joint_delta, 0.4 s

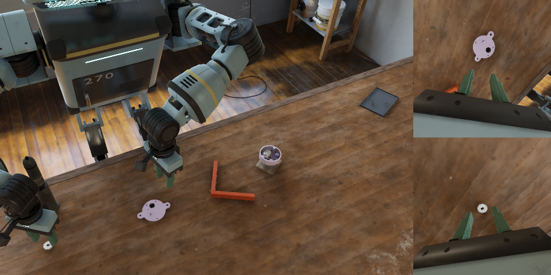R joints 95 61 -75 106 77 -87 -97, 483 -335 800, -1 0 -100, -62 -78 0, 43. L joints 135 12 -114 95 -74 67 1, 486 14 871, -1 -3 -100, -97 -26 1, 36. Torso joints 375. Base. Camera 1136 -179 1727, -62 31 -72, 44 90 1

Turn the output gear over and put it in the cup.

R490498497496491512500500 B500500500
